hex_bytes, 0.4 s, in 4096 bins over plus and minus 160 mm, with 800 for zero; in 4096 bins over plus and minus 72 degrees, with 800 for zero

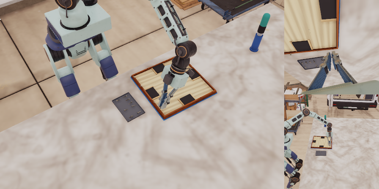R 80 1027 778, -29 92 -24, 66 1 -75, 6. Base. Camera 1099, -1 78 63, 100 1 0

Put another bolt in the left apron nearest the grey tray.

8A08608AD7F379C7FAF5D800800800
